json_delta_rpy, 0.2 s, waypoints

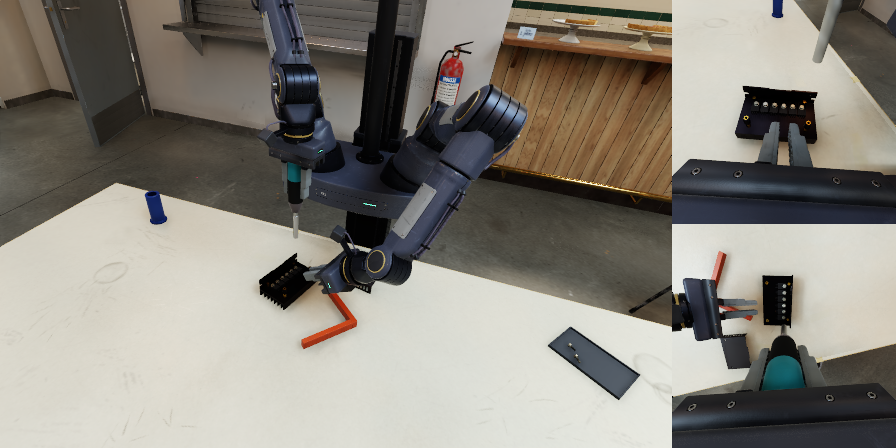R 388 -68 1011, 2 0 -100, -18 -98 0, 33. L 445 -3 833, -23 -78 -58, -96 29 0, 11. Base. Camera 1037 223 1420, -78 -24 -57, -33 94 6

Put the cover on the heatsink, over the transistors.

{"right": {"position": {"x": 0.9, "y": 0.1, "z": 1.4}, "rotation": {"roll": 0.2, "pitch": 0.1, "yaw": 0.5}, "grip": 0.00}, "left": {"position": {"x": 1.1, "y": 6.7, "z": 5.5}, "rotation": {"roll": 0.3, "pitch": -0.1, "yaw": -0.2}, "grip": 0.09}, "base": {"forward": 0.2, "left": 0.9, "turn_left": 0.0}}
